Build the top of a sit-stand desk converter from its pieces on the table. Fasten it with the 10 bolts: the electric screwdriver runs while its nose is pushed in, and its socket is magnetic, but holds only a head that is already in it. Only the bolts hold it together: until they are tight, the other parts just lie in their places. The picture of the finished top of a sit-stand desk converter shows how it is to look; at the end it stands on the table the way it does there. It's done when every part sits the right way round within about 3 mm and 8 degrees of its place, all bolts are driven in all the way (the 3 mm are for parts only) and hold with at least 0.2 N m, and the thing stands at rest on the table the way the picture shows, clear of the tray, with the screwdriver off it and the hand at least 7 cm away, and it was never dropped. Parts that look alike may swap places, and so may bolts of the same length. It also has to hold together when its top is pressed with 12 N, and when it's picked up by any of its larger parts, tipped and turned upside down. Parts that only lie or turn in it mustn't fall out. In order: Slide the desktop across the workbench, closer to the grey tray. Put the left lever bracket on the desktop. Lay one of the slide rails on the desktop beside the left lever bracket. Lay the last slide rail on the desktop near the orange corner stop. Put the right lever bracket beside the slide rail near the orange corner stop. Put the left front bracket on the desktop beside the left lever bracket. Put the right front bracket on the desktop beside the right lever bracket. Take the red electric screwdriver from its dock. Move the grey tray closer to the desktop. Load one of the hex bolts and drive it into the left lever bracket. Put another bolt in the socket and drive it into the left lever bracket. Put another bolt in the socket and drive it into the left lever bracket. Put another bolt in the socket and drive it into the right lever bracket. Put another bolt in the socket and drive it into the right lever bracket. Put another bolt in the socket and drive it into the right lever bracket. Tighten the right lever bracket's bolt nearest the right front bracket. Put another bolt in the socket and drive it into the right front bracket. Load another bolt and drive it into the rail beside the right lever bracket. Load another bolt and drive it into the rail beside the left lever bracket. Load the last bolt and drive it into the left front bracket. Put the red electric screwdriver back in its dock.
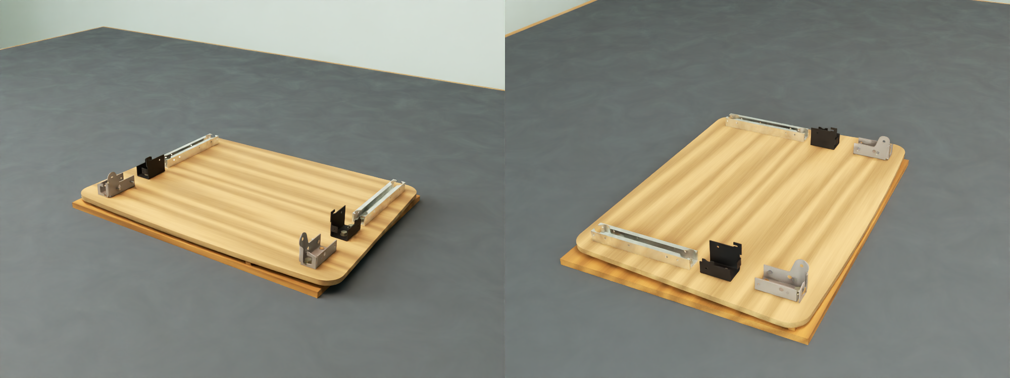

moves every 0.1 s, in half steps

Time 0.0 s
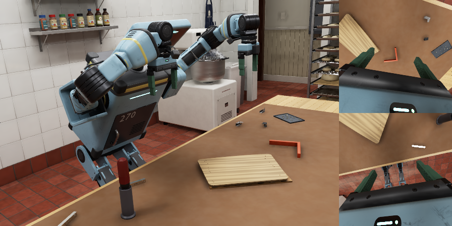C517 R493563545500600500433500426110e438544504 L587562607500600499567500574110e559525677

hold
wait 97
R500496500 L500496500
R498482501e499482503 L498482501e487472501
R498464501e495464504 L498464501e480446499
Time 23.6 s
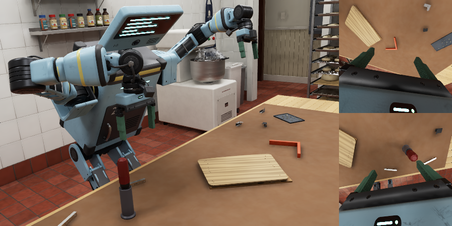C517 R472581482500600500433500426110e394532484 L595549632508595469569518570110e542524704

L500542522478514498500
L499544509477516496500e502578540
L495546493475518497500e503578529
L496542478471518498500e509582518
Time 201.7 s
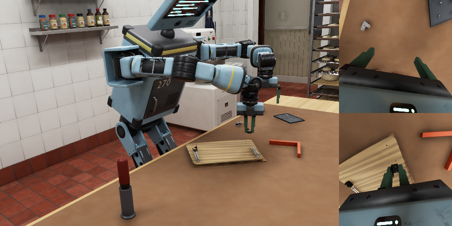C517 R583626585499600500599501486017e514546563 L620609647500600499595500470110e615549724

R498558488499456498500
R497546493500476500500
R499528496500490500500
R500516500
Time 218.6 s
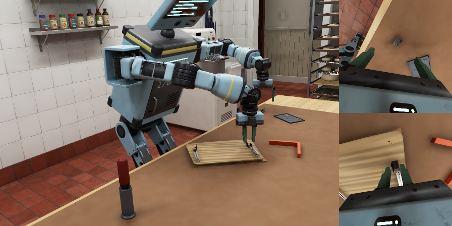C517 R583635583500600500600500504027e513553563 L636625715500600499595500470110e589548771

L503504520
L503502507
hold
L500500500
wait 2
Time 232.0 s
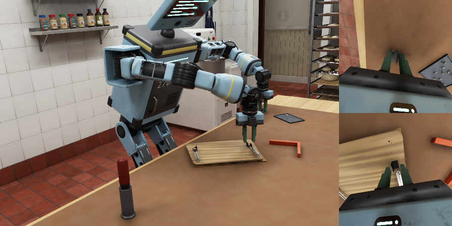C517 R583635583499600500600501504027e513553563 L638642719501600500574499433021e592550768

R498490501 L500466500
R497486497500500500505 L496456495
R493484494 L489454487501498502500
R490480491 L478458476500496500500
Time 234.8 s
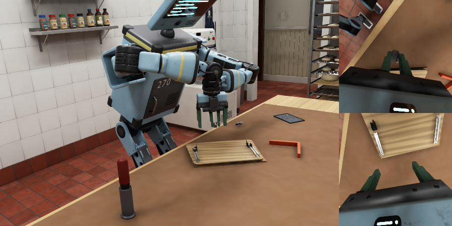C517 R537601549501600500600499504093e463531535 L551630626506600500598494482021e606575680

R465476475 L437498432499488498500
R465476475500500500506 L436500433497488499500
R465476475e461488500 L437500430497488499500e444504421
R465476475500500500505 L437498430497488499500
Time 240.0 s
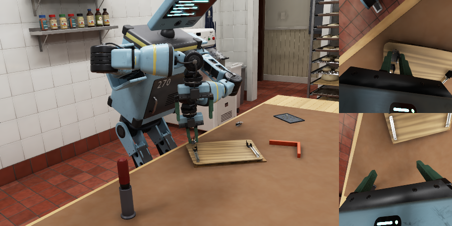C517 R519589536500600501600500504110e442529534 L521636595508600500600492501021e575581646

L501510502
L501510502
L501510502
L500508500
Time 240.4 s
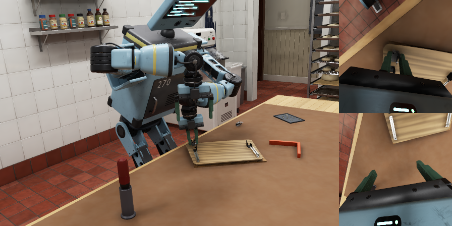C517 R519589536500600501600500504110e442529534 L521638595508600500600492501021e575583646

L502506499
L500506500
L500506500
L499506498
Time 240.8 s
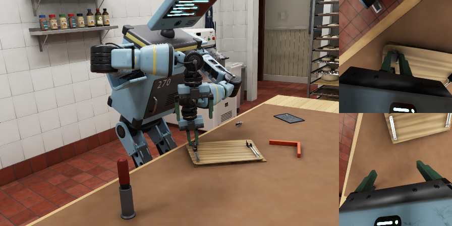C517 R519589536500600501600500504110e442529534 L522640595508600500600492501021e575583646

L500504500
L500500500
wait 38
L501500497
hold
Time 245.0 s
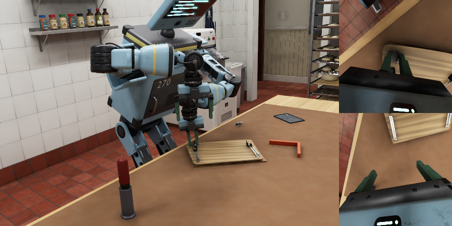C517 R519589536500600501600500504110e442529534 L522640595508600500600492501021e575583646

L502502499
L501502502
L499502503
L498504501
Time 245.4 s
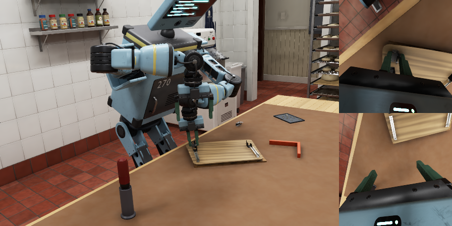C517 R519589536500600501600500504110e442529534 L522640595508600500600492501021e575583646

hold
hold
L499502498
hold
L500502500
L498502501
L498500501
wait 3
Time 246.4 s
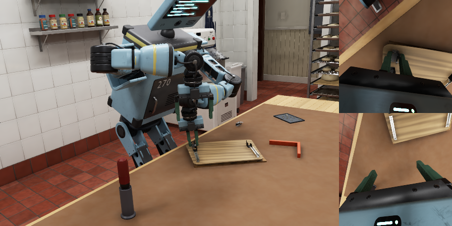C517 R519589536500600501600500504110e442529534 L521640595508600500600492501021e574583646

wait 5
L500500500500500500514
L500500500500500500509
hold
hold
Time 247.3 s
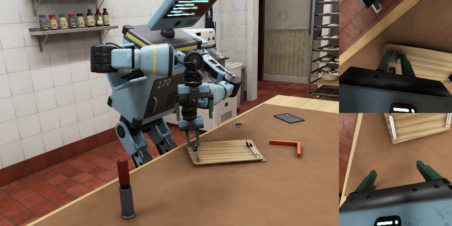C517 R519589536500600501600500504110e442529534 L521640595508600500600492501030e574583646

L500498500
L501496502
L503492501
L502488499
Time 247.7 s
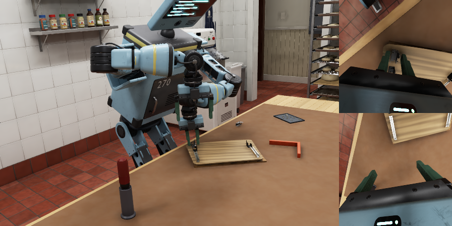C517 R519589536500600501600500504110e442529534 L522638595508600500600492501030e575583646

L501484497
L500482500
L500484500
L500488500
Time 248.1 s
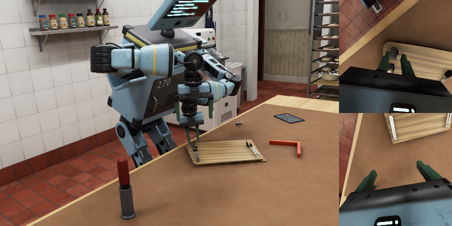C517 R519589536500600501600500504110e442529534 L522635595508600500600492501030e575582646

hold
L498498501
hold
L500500500
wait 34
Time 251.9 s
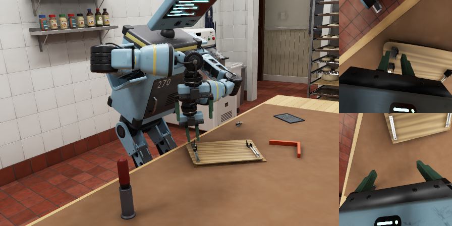C517 R519589536500600501600500504110e442529534 L522634595508600500600492501030e575581646

L500496500
L501490502500500500504
L507484508
L520480518501500502507
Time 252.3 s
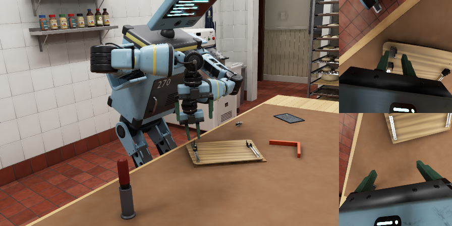C517 R519589536500600501600500504110e442529534 L523632596508600500600492501040e576581646

L534480534
L548484548499500503509
L556490558
L563496564501498502508e565494563
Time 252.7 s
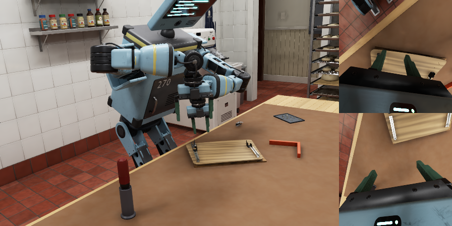C517 R519589536500600501600500504110e442529534 L534629608506600499600494501057e588580655

L564498567
L564498567501500502509
L564498567501500504500
L567498568501500504508
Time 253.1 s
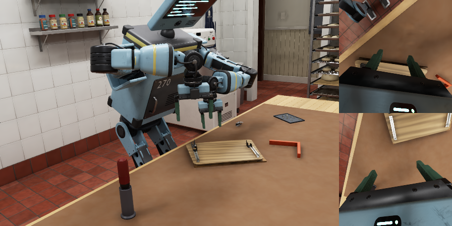C517 R519589536500600501600500504110e442529534 L548628623504600499600496502074e601579673

L566498567
L564496565501500502509
L564496565e535476596
L564498567501500502508
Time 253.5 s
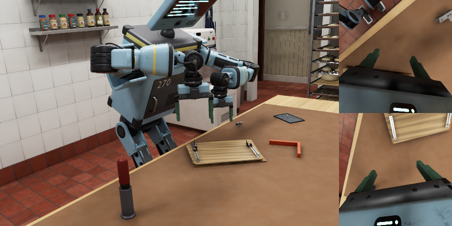C517 R519589536500600501600500504110e442529534 L563627637503600499600497502091e610576694

L565498569
L567496573501500502509
L566496571501500504500
L564498567501500504506
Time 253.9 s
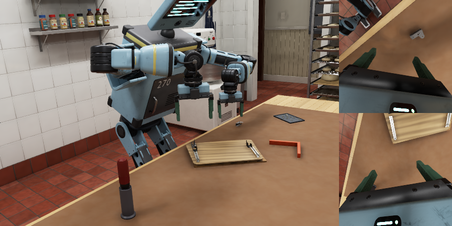C517 R519589536500600501600500504110e442529534 L576627651501600499600499501101e613570719

L562498562
L553498555
L540498542500500500500
L526498529
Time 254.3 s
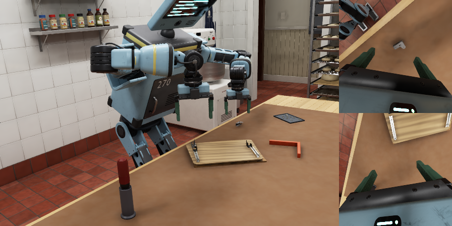C517 R519589536500600501600500504110e442529534 L588626664500600499600500501107e610564737

L515498516
hold
L500500500501500502500
hold
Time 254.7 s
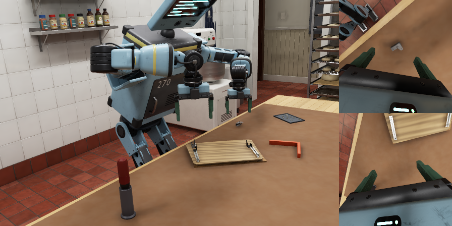C517 R519589536500600501600500504110e442529534 L589626665500600499600500501107e609563740

L500500500500500500500
hold
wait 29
L500502500500496500496
L500504500500486500500e502496499
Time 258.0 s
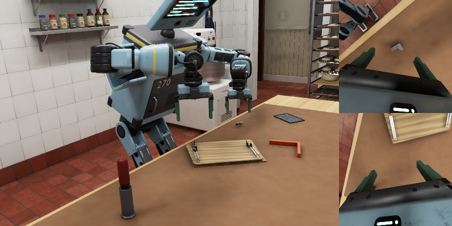C517 R519589536500600501600500504110e442529534 L589626665500600500600500502107e609563740

L502508499500470500478
L503514501500450500500
L501520502500434500473
L503524501500426500500
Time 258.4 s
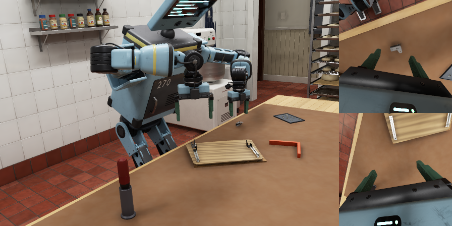C517 R519589536500600501600500504110e442529534 L589628666500600500595501531078e609564740

L503526501500432500482
L501528502500448500500
L501524502500466500500
L500518500499484498500
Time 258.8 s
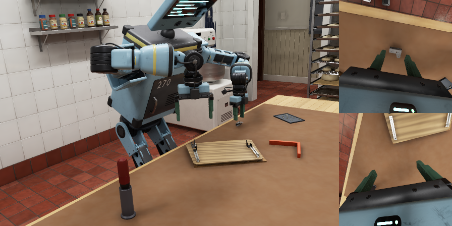C517 R519589536500600501600500504110e442529534 L590635666500600499570501571053e608567740

L498512501
L500504500500500500500e502494499
hold
hold
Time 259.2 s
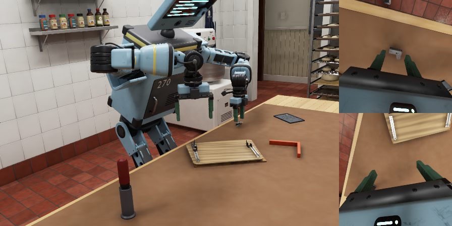C517 R519589536500600501600500504110e442529534 L590636666500600499568500573053e608567739

hold
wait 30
L500502500
L500504500
L500510500
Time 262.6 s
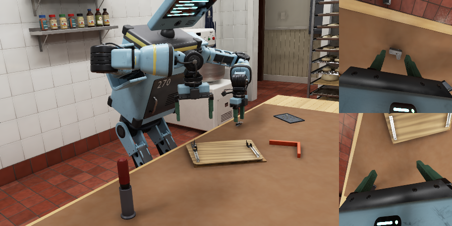C517 R519589536500600501600500504110e442529534 L590637666500600499569500573053e608567739

L500518500
L498524501
L500524500
L500522500
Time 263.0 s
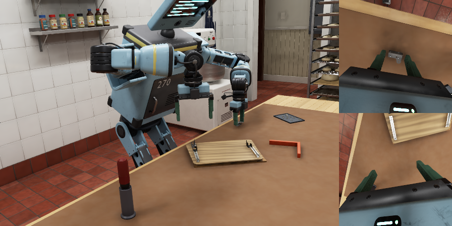C517 R519589536500600501600500504110e442529534 L590642666500600499568500573053e608569739

L500516500
L500508500
hold
hold
L500500500500500500460
